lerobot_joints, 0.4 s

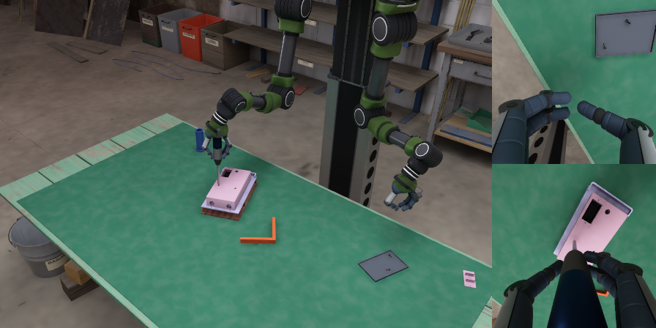R joints -7 7 108 -23 -80 -146, 552 -208 233, 2 -1 -100, -87 50 -2, 26, tips 0 -22 145, 12 22 146, -12 21 146. L joints 65 -15 113 41 -99 92, 265 440 133, 0 0 -100, 87 -50 0, 8, tips 0 13 130, 12 -12 131, -12 -12 131. Torso joints 734. Base. Camera 1633 961 1231, -61 -57 -55, -68 73 -1
{"right_j1.pos": -7.0, "right_j2.pos": 6.6, "right_j3.pos": 108.0, "right_j4.pos": -23.5, "right_j5.pos": -80.5, "right_j6.pos": -146.4, "right_grip.pos": 21, "right_thumb_x.pos": 0.0, "right_thumb_y.pos": -21.5, "right_thumb_z.pos": 144.5, "right_index_x.pos": 11.5, "right_index_y.pos": 21.8, "right_index_z.pos": 145.7, "right_middle_x.pos": -11.5, "right_middle_y.pos": 21.4, "right_middle_z.pos": 145.9, "left_j1.pos": 64.8, "left_j2.pos": -15.1, "left_j3.pos": 113.5, "left_j4.pos": 40.7, "left_j5.pos": -99.3, "left_j6.pos": 91.8, "left_grip.pos": 6, "left_thumb_x.pos": 0.0, "left_thumb_y.pos": 13.0, "left_thumb_z.pos": 129.7, "left_index_x.pos": 11.5, "left_index_y.pos": -12.2, "left_index_z.pos": 130.8, "left_middle_x.pos": -11.5, "left_middle_y.pos": -12.1, "left_middle_z.pos": 130.9, "t1.pos": 733.9, "forward.pos": 0.0, "left.pos": 0.0, "turn_left.pos": 0.0}

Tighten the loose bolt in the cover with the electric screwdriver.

{"right_j1.pos": -7.0, "right_j2.pos": 6.3, "right_j3.pos": 107.5, "right_j4.pos": -23.6, "right_j5.pos": -79.8, "right_j6.pos": -146.1, "right_grip.pos": 8, "right_thumb_x.pos": 0.0, "right_thumb_y.pos": -1.6, "right_thumb_z.pos": 137.0, "right_index_x.pos": 11.5, "right_index_y.pos": 4.3, "right_index_z.pos": 139.1, "right_middle_x.pos": -11.5, "right_middle_y.pos": 4.4, "right_middle_z.pos": 140.0, "left_j1.pos": 64.9, "left_j2.pos": -15.1, "left_j3.pos": 113.5, "left_j4.pos": 40.7, "left_j5.pos": -99.3, "left_j6.pos": 91.8, "left_grip.pos": 7, "left_thumb_x.pos": 0.0, "left_thumb_y.pos": 13.0, "left_thumb_z.pos": 129.8, "left_index_x.pos": 11.5, "left_index_y.pos": -12.3, "left_index_z.pos": 131.0, "left_middle_x.pos": -11.5, "left_middle_y.pos": -12.2, "left_middle_z.pos": 130.9, "t1.pos": 734.1, "forward.pos": 0.0, "left.pos": 0.1, "turn_left.pos": 0.0}
